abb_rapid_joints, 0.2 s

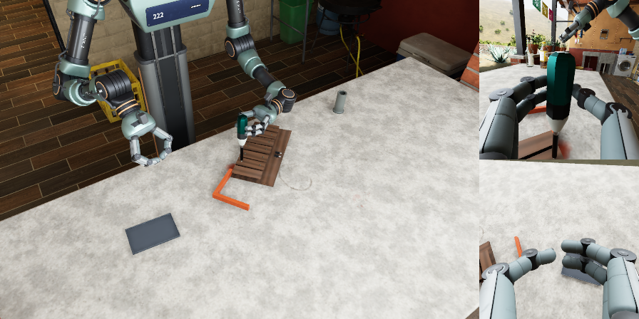R joints 0 30 124 29 -73 98, 548 -291 261, 71 14 -69, 18 -98 -1, 6, tips 0 -13 129, 12 11 130, -12 11 130. L joints 0 3 79 100 -77 -12, 465 34 176, 25 -97 7, -97 -25 0, 27, tips 0 23 145, 12 -21 147, -12 -21 146. Torso joints 781. Base. Camera 1252 -496 964, -59 39 -70, 55 84 0
T_ROB_R: MoveAbsJ [0.3,30.0,123.7,29.2,-73.2,97.6], vmax, fine, tool0;
T_ROB_R: g_MoveTo 6.2;
T_ROB_R: Set_thumb [0.0,-12.5,129.3];
T_ROB_R: Set_index [11.5,10.6,130.4];
T_ROB_R: Set_middle [-11.5,10.9,130.5];
T_ROB_L: MoveAbsJ [0.1,3.2,79.1,99.7,-77.0,-12.0], vmax, fine, tool0;
T_ROB_L: g_MoveTo 27.1;
T_ROB_L: Set_thumb [0.0,22.9,144.9];
T_ROB_L: Set_index [11.5,-21.1,146.6];
T_ROB_L: Set_middle [-11.5,-21.5,146.0];
Set_torso [780.7];
Set_base [0.0,0.0,0.0];

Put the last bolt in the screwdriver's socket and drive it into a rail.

T_ROB_R: Set_thumb [0.0,-12.3,129.1];
T_ROB_R: Set_index [11.5,11.3,130.5];
T_ROB_R: Set_middle [-11.5,11.0,130.4];
T_ROB_L: MoveAbsJ [0.2,3.2,78.6,99.8,-77.1,-12.4], vmax, fine, tool0;
T_ROB_L: g_MoveTo 12.0;
T_ROB_L: Set_thumb [0.0,-4.6,132.7];
T_ROB_L: Set_index [11.5,1.0,138.3];
T_ROB_L: Set_middle [-11.5,-0.8,138.3];
